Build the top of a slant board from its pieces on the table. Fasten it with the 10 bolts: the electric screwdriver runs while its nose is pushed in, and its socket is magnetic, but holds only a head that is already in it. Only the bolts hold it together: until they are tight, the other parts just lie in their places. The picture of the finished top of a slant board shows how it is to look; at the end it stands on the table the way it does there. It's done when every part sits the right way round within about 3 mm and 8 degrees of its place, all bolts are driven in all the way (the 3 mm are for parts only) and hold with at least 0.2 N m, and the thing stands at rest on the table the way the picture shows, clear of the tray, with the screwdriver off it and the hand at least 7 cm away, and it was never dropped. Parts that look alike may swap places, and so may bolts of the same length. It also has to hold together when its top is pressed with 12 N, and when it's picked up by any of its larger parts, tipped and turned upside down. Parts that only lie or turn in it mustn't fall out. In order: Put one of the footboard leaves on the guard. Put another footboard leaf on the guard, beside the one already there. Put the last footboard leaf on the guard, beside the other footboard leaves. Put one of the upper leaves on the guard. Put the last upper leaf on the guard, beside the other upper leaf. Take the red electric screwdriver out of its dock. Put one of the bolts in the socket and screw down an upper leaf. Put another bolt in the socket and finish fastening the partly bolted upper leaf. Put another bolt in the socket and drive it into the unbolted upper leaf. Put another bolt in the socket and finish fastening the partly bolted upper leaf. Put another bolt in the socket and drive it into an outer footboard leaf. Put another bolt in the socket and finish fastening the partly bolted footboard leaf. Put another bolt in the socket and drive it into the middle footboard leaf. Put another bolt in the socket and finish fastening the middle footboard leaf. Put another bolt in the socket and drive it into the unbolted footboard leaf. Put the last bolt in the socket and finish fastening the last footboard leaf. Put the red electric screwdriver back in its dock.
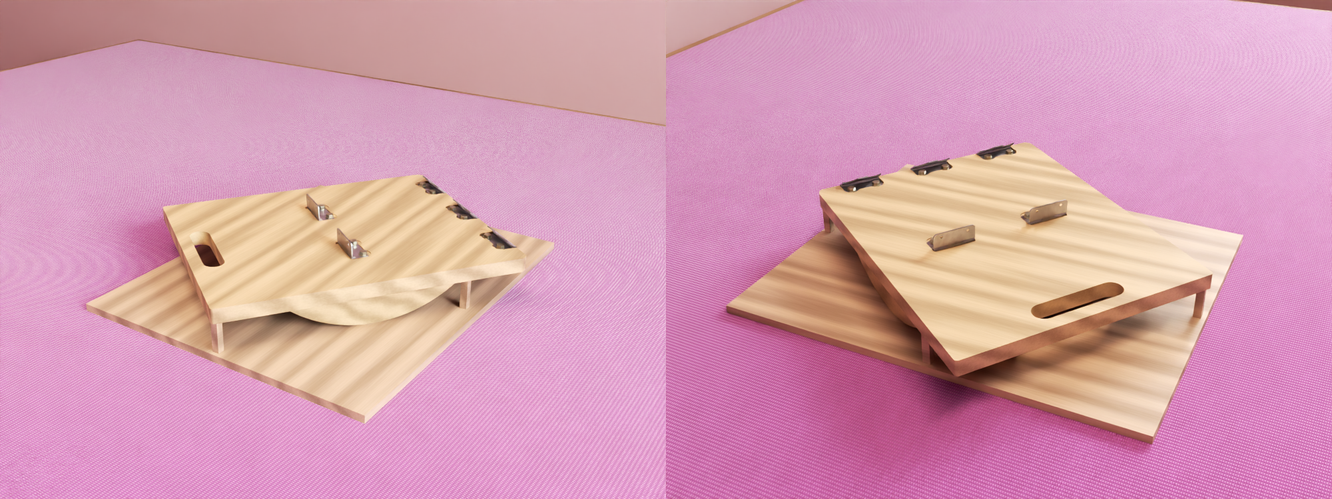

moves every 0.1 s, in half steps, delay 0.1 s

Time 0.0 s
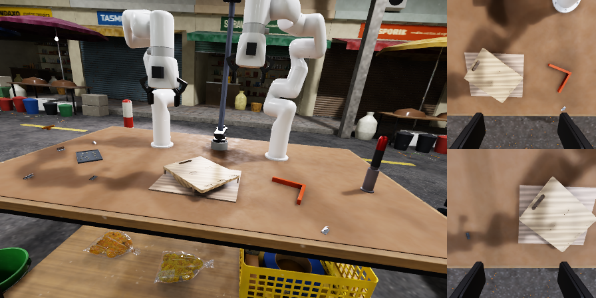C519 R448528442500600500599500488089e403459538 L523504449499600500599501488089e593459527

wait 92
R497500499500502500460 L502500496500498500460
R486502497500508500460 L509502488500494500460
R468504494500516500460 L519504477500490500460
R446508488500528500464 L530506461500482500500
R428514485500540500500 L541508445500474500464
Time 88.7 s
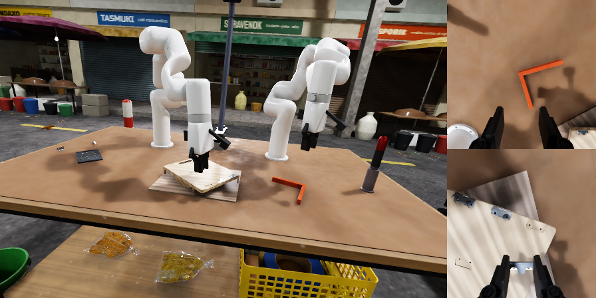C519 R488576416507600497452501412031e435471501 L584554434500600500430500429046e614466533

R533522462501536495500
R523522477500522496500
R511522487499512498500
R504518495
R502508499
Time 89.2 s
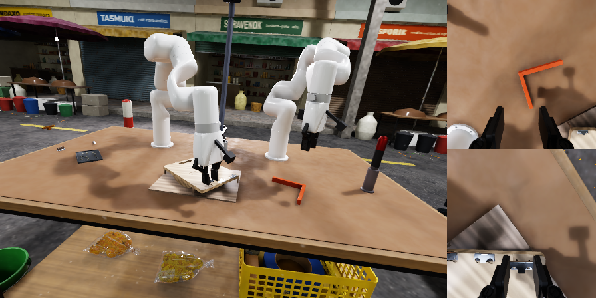C519 R495581406510599497430505429031e442478494 L584554434500600500430500429046e614466533

hold
hold
hold
hold
hold
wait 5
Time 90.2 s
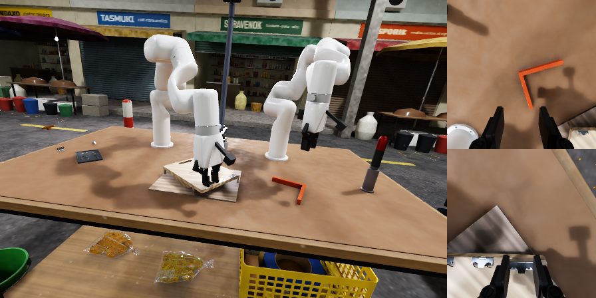C519 R496583406510599496430505429031e442479494 L584554434500600500430500429046e614466533

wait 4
R500504500
R498508501
R498510501
R499508498
R499506498
R496502498
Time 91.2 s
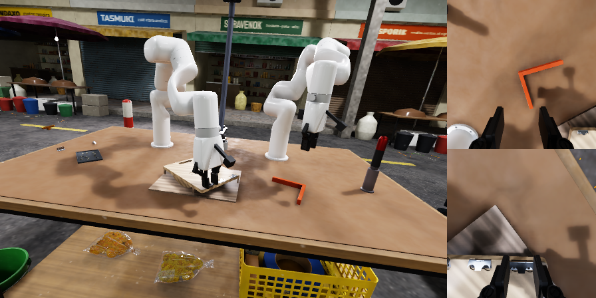C519 R495584406510599496430505429031e442479493 L584554434500600500430500429046e614466533

R497502499502500503500
R500502500503500510500
R502504499504500514500
R502504499507500515500
R498502501504500511500
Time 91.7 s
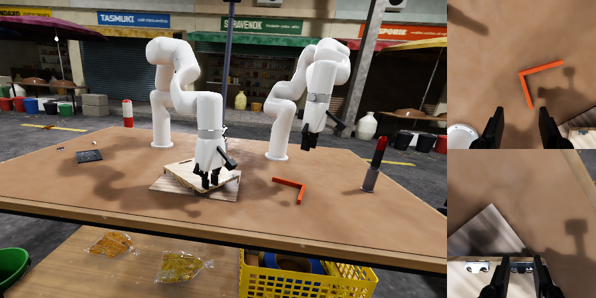C519 R495585406503600499430501429031e444481492 L584554434500600500430500429046e614466533

hold
hold
R500500500500500500514
R500500500500500500512
hold
hold
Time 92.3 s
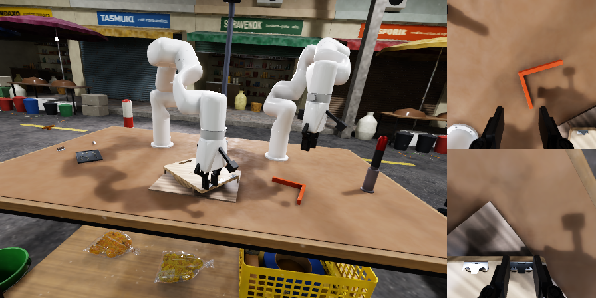C519 R495585406500600500430500429031e446483492 L584554434500600500430500429046e614466533

hold
hold
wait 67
R500492500
R498480501
R492464502
